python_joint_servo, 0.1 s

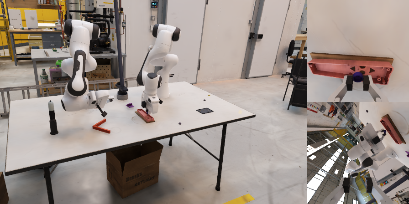R joints 9 22 -25 135 80 104 -22, 505 -269 215, 0 100 0, -71 0 -71, 28. L joints 23 26 16 131 -5 29 -47, 441 26 55, -12 0 -99, 99 1 -12, 18. Camera 1811 -701 746, -81 45 -37, 47 88 5
right.servo_j([0.153, 0.376, -0.443, 2.349, 1.399, 1.823, -0.379])
right.gripper.move(0.028)
left.servo_j([0.406, 0.449, 0.277, 2.294, -0.082, 0.510, -0.827])
left.gripper.move(0.018)

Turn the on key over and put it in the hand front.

left.servo_j([0.412, 0.463, 0.269, 2.284, -0.090, 0.508, -0.822])
left.gripper.move(0.000)
